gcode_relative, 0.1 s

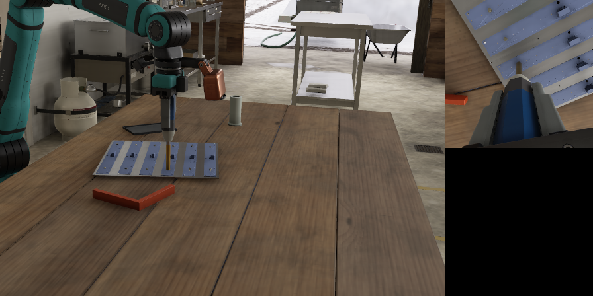R 638 -498 137, 0 0 -100, 26 97 0, 31. Base. Camera 712 -1942 502, 4 96 -29, 100 -3 3

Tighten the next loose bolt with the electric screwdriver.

G91 G1 X0.0 Y0.0 Z0.0 A0.0 B0.0 C0.0 S0.0
